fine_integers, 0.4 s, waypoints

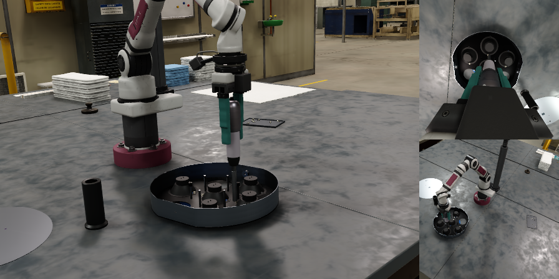R 453 -61 165, 0 0 -100, 20 -98 0, 35. Camera 1169 -741 435, -73 63 -27, 66 75 -5
45278,-6088,16485,31205,3231,29,3527

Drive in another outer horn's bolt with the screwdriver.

45341,-5814,16585,31204,3231,33,0
